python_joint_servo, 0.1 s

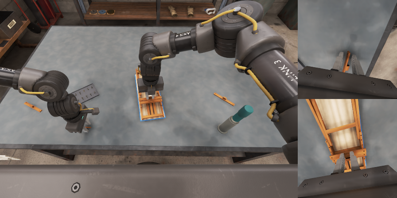R joints 91 -2 -115 84 -65 4 -11, 500 -7 60, 0 0 -100, 13 -99 0, 17. L joints 86 44 -124 126 -61 -23 -106, 358 295 15, 0 0 -100, -100 5 0, 26. Torso joints 724. Base. Head 0 58. Camera 119 0 645, 53 0 -85, 0 -100 0
right.servo_j([1.583, -0.042, -2.003, 1.460, -1.140, 0.064, -0.189])
right.gripper.move(0.017)
left.servo_j([1.502, 0.764, -2.164, 2.207, -1.058, -0.405, -1.846])
left.gripper.move(0.026)
torso.move(0.724)
base.move(0.000, 0.000, 0.000)
head.move(-0.002, 1.012)

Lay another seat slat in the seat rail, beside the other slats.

right.servo_j([1.574, -0.043, -2.007, 1.452, -1.135, 0.059, -0.194])
right.gripper.move(0.009)
left.servo_j([1.497, 0.761, -2.164, 2.202, -1.055, -0.406, -1.848])
left.gripper.move(0.000)
